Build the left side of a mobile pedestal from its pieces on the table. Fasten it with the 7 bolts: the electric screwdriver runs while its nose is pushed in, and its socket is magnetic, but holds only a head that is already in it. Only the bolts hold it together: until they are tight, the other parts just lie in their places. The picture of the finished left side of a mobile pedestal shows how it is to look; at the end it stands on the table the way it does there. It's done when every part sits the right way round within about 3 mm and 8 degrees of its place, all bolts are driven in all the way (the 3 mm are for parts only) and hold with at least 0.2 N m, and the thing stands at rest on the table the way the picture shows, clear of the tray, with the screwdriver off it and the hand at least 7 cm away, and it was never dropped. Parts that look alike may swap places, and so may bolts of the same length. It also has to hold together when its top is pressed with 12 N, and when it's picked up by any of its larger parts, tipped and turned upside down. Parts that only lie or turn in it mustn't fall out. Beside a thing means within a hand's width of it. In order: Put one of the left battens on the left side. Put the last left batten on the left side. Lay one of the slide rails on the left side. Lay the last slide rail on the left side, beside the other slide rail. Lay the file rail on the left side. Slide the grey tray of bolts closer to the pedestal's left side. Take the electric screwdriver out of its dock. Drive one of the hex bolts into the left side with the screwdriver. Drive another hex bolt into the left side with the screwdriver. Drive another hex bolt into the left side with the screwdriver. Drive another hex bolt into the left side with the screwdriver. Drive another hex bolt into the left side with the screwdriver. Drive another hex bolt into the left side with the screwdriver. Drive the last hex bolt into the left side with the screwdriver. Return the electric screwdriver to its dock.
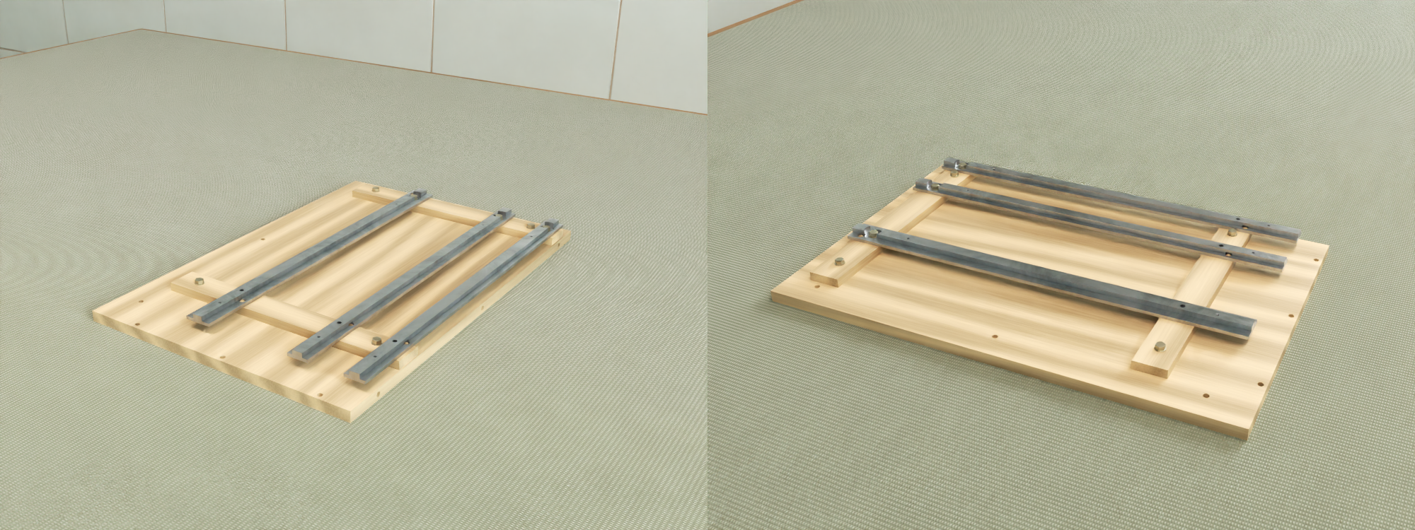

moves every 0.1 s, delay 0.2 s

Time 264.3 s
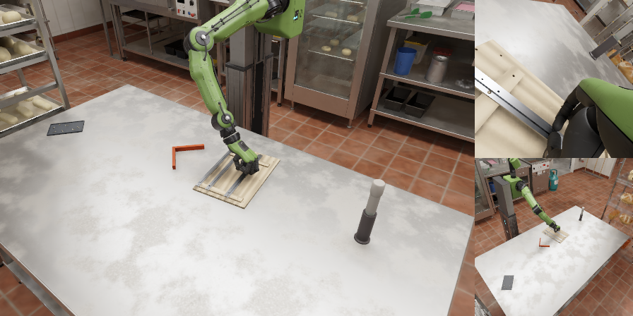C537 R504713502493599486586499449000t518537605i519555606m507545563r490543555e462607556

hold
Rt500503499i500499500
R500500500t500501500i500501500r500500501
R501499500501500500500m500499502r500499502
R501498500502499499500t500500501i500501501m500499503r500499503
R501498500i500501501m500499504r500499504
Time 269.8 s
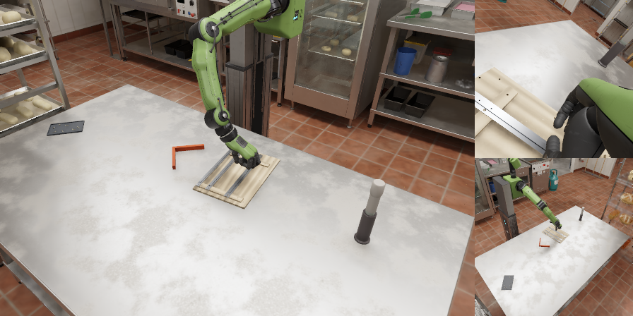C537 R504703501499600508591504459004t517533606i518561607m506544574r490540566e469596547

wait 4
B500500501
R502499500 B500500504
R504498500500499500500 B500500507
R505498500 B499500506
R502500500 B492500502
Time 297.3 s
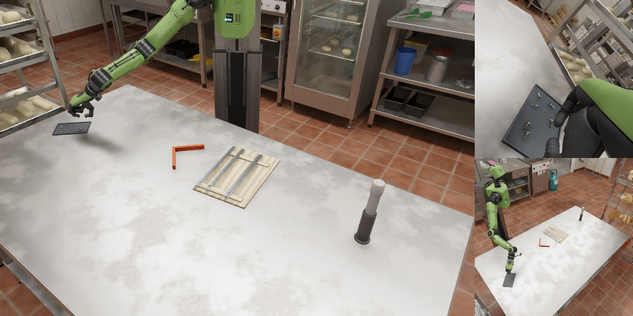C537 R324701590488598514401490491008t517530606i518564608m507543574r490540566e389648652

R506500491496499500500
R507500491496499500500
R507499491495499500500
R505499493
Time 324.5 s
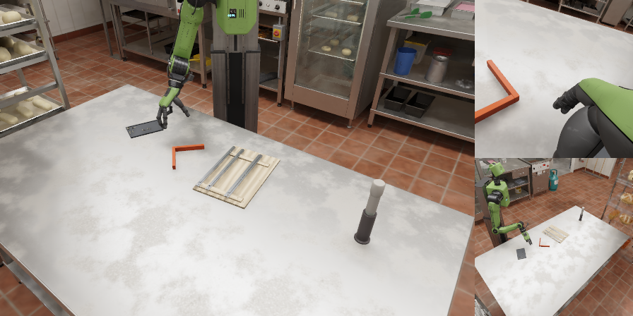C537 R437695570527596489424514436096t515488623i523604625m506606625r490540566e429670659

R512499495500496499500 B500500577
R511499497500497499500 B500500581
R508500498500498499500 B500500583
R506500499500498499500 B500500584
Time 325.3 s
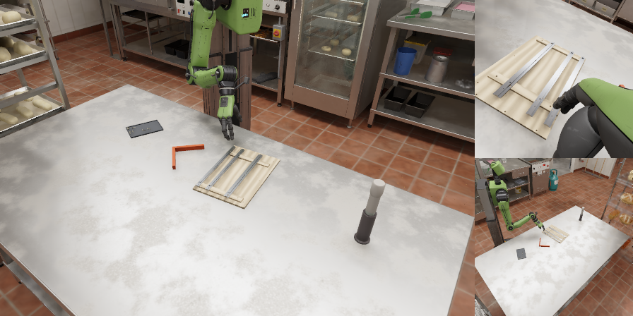C537 R502695556531595506469516406096t515488623i523604625m506606625r490540566e454671632

R495500500500502500500 B500500571
R492500499500502501500 B500500565
R490500498500503501500 B500500558
R488500498499503501500 B500500551
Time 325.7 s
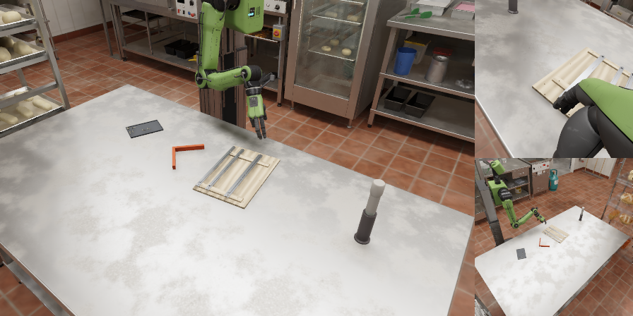C537 R529695561529595512488516402096t515488623i523604625m506606625r490540566e465671624

R487500497499504501500 B500500542
R486500496499505501500 B500500532
R484500495499505501500 B500500522
R483501496499505501500 B500500513
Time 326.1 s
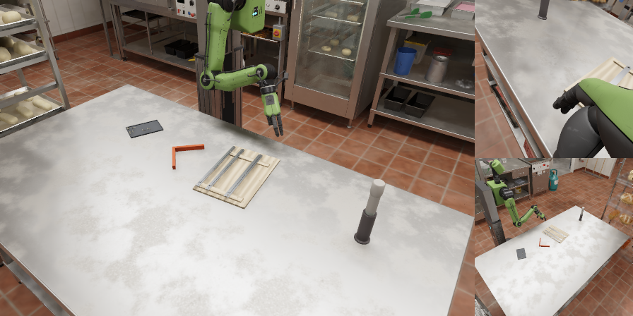C537 R541695565526596513497515401096t515488623i523604625m506606625r490540566e469670619

R483501495499505501500 B502500505
R485500496499505500500 B508500500
R488500496499504500500 B517500499
R494501497 B527500499
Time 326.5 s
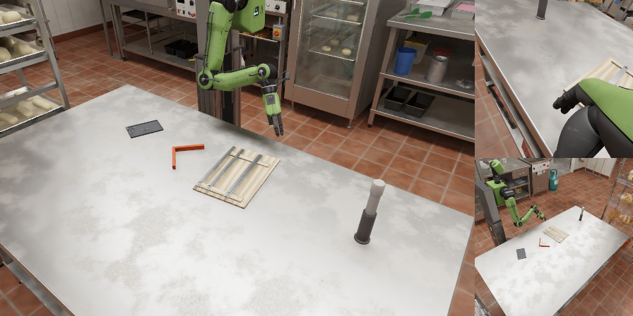C537 R539696564525596511493513401096t515488623i523604625m506606625r490540566e465668616

B537500499
B545500499
B553500500
B559500500
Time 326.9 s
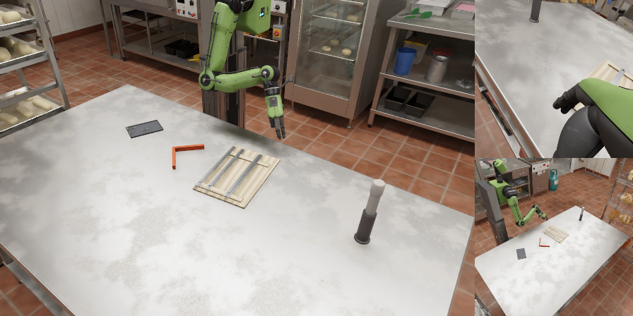C537 R546696556526596509490512401096t515488623i523604625m506606625r490540566e474667607

B565500500
B568500500
B571500500
B571500500
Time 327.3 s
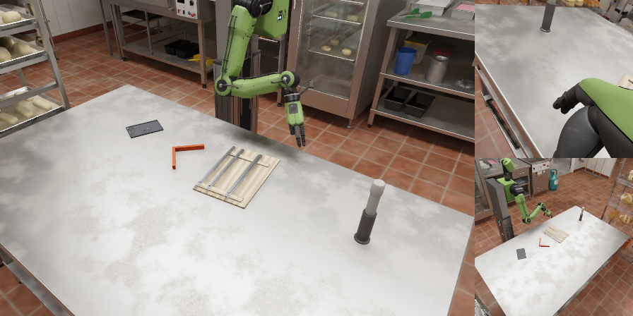C537 R566696541526596509490512401096t515488623i523604625m506606625r490540566e495667591

R500500500500500500500 B571500500
B569500500
B566500500
B561500500
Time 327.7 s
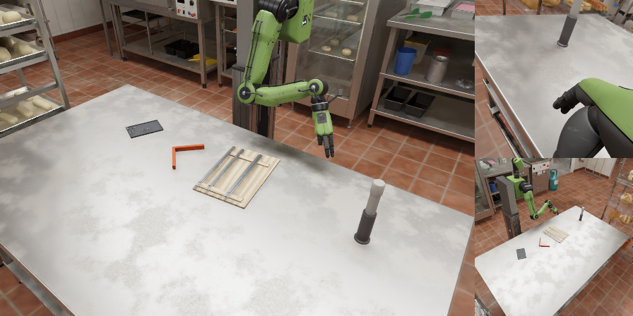C537 R590696522526596509490512401096t515488623i523604625m506606625r490540566e519667573

B556500500
B549500500
B540500500
B531500500
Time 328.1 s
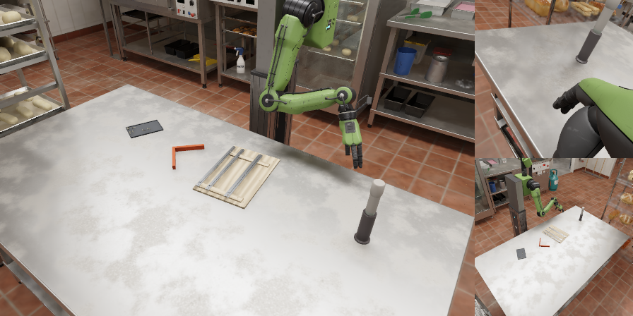C537 R610696507525596509489512401096t515488623i523604625m506606625r490540566e538667559

B521500500
B512500500
hold
hold
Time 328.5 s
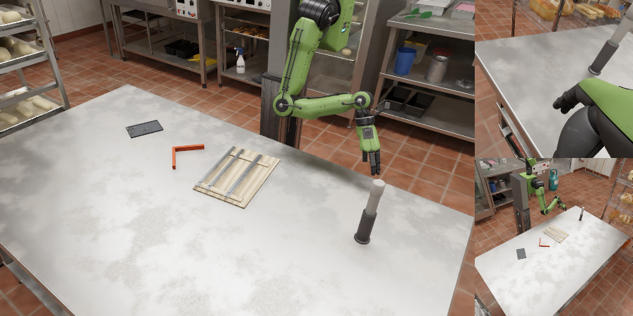C537 R620696500525596509489512401096t515488623i523604625m506606625r490540566e546667553

hold
hold
hold
hold
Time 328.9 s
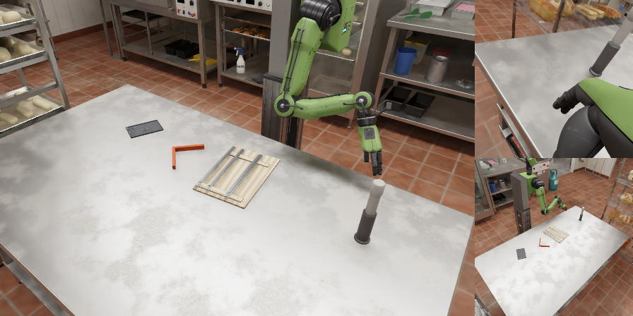C537 R620696500526596509489512401096t515488623i523604625m506606625r490540566e546667553

hold
hold
hold
hold
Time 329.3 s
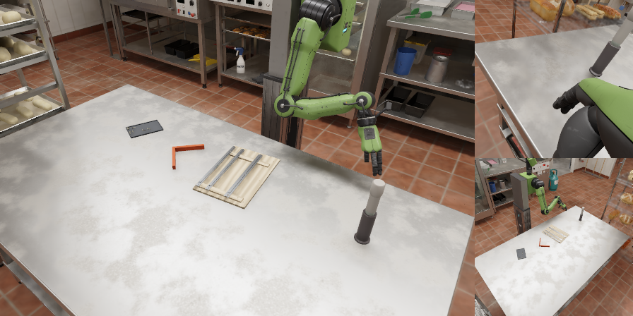C537 R620696500526596509490512401096t515488623i523604625m506606625r490540566e546667553

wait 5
R500498499t500512502i500493501m500493500
R501495496499501501500t500517502i500488501m500488500
R501491491t500515501m500488500
R501490484498502502500t500511500i501495498m500488500
R501489476498504504500t500503500i501494499m500494500
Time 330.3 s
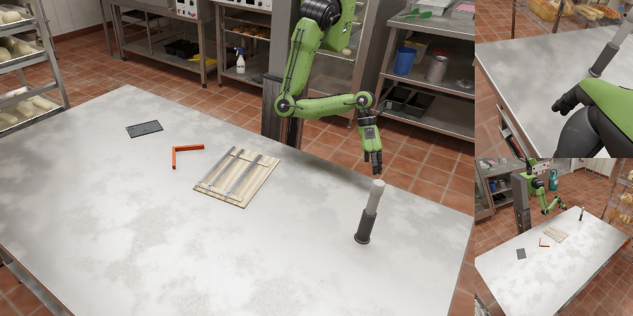C537 R620695499525596508489512401079t515501625i523594627m506597625r490540566e547667551

R501486466498505505500t500503500i500497500m500495500
R500483459497506506500i500495500m500496500
R499482456497506506500t500505500i500499500m500498500r500501499
R498480455498507506500t500512499i500496500m500495499r500500497
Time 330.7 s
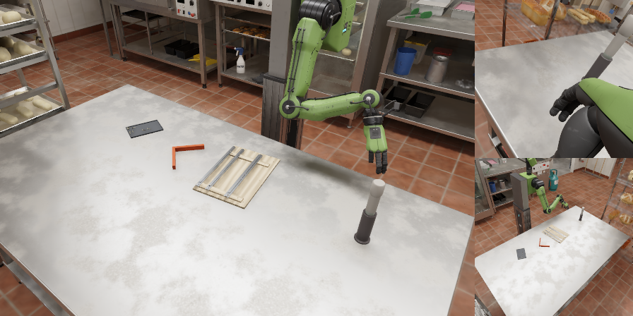C537 R620689487520598504483508402066t515507625i524588626m506588625r490540566e553664541

R496477454498507505500t501519498i499492500m500492499
R495476455498507505500t500496500i500499500m500499500r500500501
R492476455498507504500m500503501
R491476457498507504500
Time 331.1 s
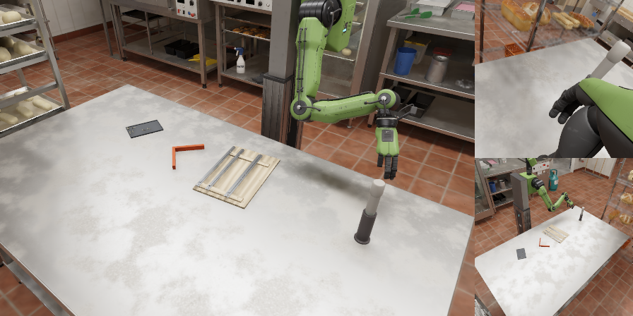C537 R619681468512599500473503404045t516521624i523582626m506581624r490540564e561657528

R489475459498506503500
R488473461499506503500
R487473461499506502500
R487473460499506501500
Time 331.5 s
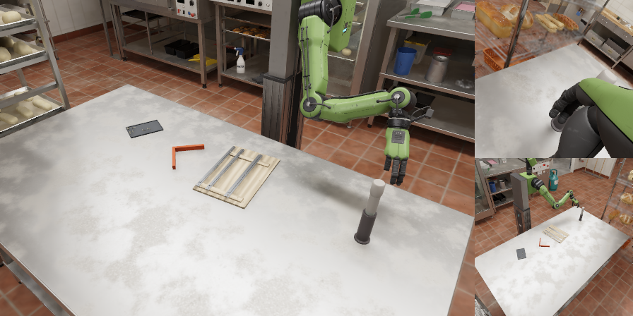C537 R615671451507600498464500407061t515509625i524585626m506585626r490540566e567648517

R485474459500505501500
R480475461500506501500
R473479468500507502500
R467483477500507503500
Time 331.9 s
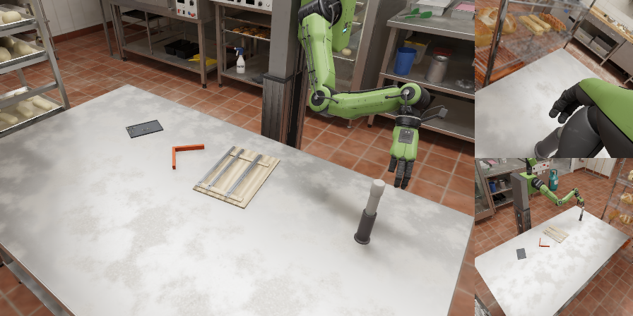C537 R610660433505600498456500410062t515508625i524585626m506585626r490540566e572637508

R469488487501507503500
R474491494501506503500
R482494499501504503500
R487497501501503502500
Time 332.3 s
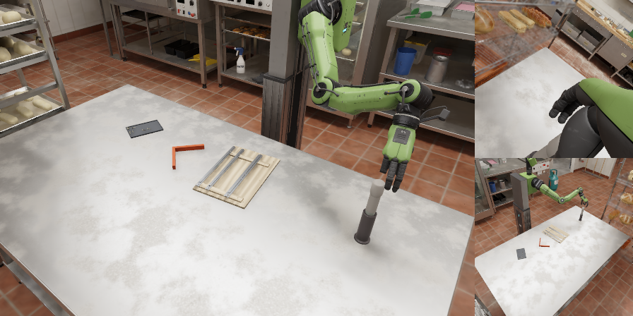C537 R597654425501600499447500415062t515508625i524585626m506585626r490540566e569631504

R489498502501502502500
R491498501500502502500
R495498501500501501500
hold
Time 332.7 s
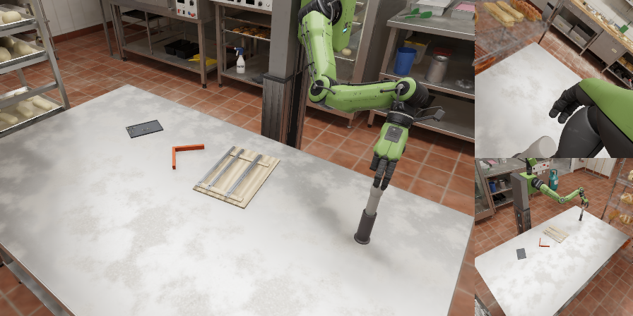C537 R592652425498600500444499417062t515508625i524585626m506585626r490540566e566630503

hold
R501500500
hold
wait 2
R500501500
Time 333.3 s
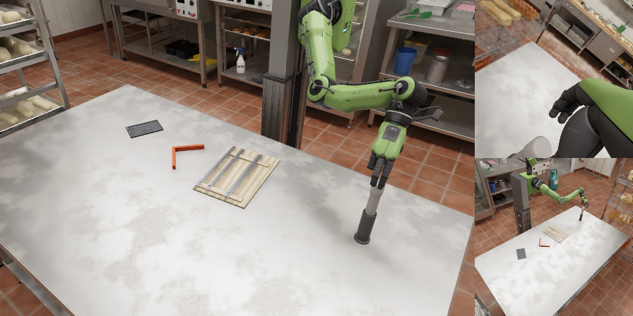C537 R591652425497600500443499418062t515508625i524585626m506585626r490540566e566630503

R500509500500501500500
R500519500
R500529500
R500534500
R500536500500499500500
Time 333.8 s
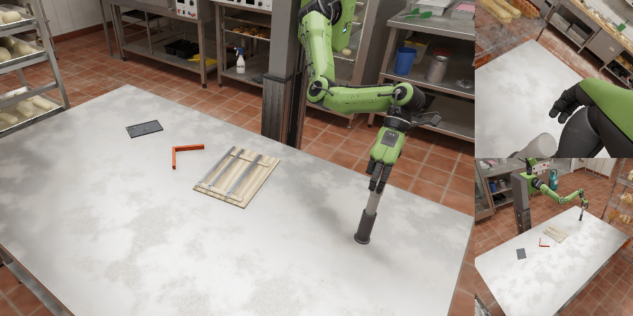C537 R591659425498600500443499418062t515508625i524585626m506585626r490540566e566632505

R500533500
R501527500500498500500
R501520500
R500513501500499500500
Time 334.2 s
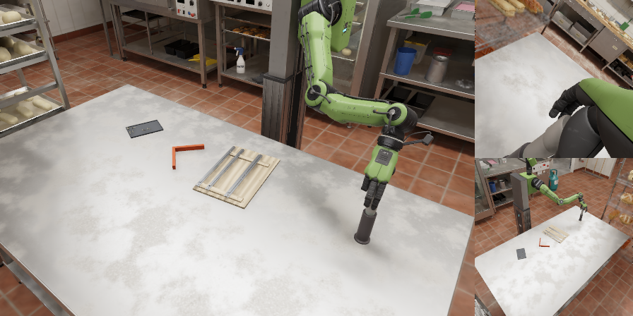C537 R591673425498600501444499417062t515508625i524585626m506585626r490540566e566637508

R500509501499499500500
R500507500
R500507500500499500500
R500505500
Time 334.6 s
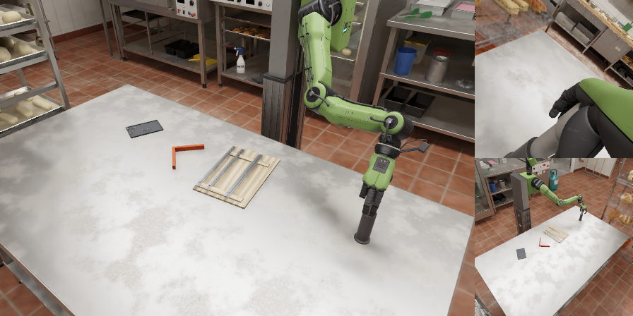C537 R591677425498600500445499416062t515508625i524585626m506585626r490540566e565638509

hold
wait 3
Ri500496500m500496500
Rm500495500
Ri500496500m500495500
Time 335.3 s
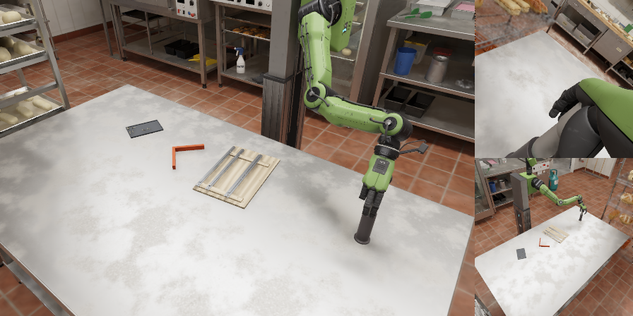C537 R591678425498600500446499416062t515508625i524585626m506585626r490540566e565638509

Ri500495500m500495500
Ri500495500m500495500
Ri500495500m500495500
Ri500494500m500495500
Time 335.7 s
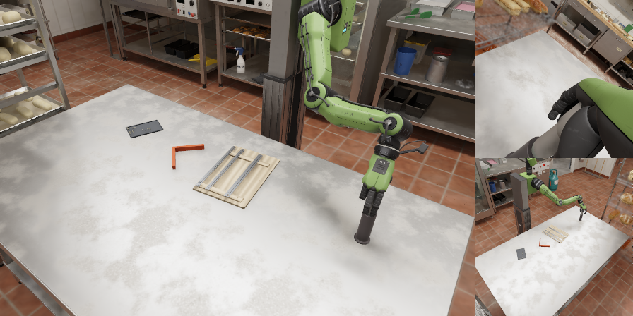C537 R591678425498600500446499416056t515508625i524579626m506579626r490540566e565638509

Ri500494500m500495500
Ri500494500m500494500
Ri500494500m500495500
Ri500494500m500494500
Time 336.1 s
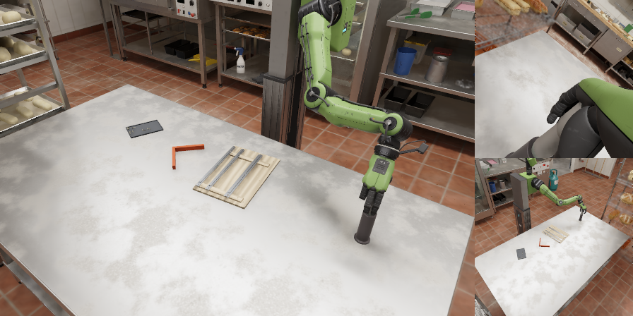C537 R591678425498600500446499416049t515508625i524572626m506572626r490540566e565638509

Ri500494500m500494500
Ri500494500m500494500
Ri500494500m500494500
Ri500494500m500494500
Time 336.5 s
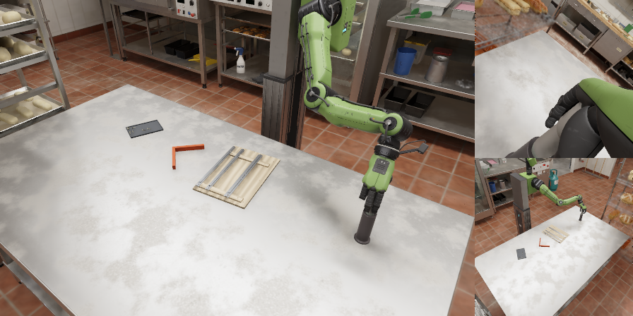C537 R591678425498600500446499416041t515508625i524564626m506565626r490540566e565638509

Ri500494500m500494500
Ri500493500m500499500
Rt500507500i499497499m500497499
Rt500516499i499495497m500494497r500500498
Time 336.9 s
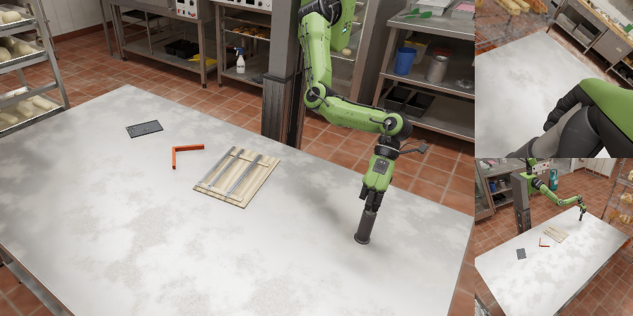C537 R591678425498600500446499416036t515508625i524558626m506559626r490540566e565638509

Rt501522497i498492496m500490495r500500497
Ri498489495m499489494
Rt501515497i497483495m499483493r500500497
Rr500500497
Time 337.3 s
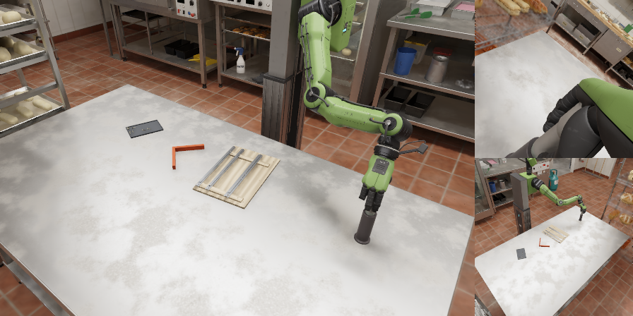C537 R590678425498600500446498416022t516520624i524557625m507558625r490540564e565638509

Ri496485495
Rt500516497r500500497
Rt500517497
Rm497487494r500501497
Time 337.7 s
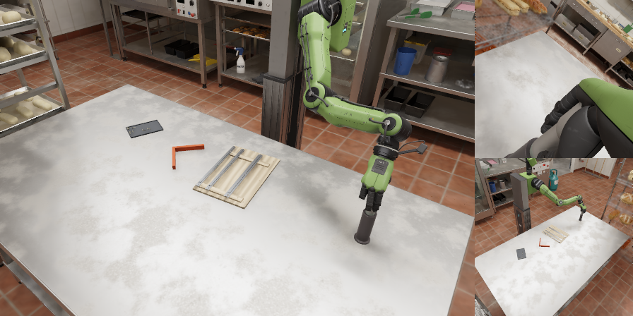C537 R590678424498600499446498416021t516519624i525554626m509556626r490540560e565638509

Rr500501497
Rm497485493
R502503502t501517497r500501498
R502499502
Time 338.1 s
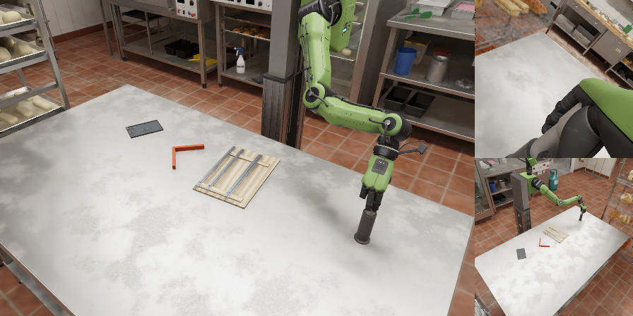C537 R590678424498600499446498416021t516519624i525554626m508556626r490541557e565638509

R502494502501501500500m497486493r500501499
R502487502m496485492
R503478502501502500500
R502468502501502500500r500501500
R501464501501502500500m502487493
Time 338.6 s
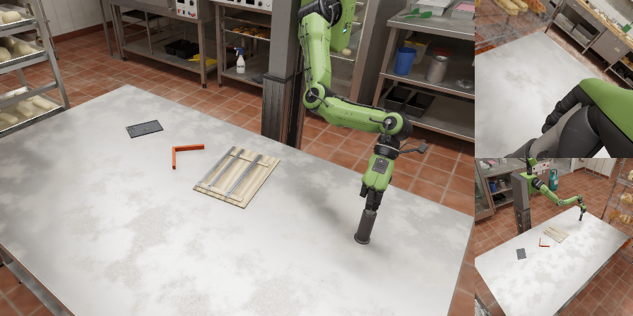C537 R590675425497600500445498417021t516518624i524554626m505555626r490542556e565637508

R502463500
R502463501
R501463501m498488494
R501466501
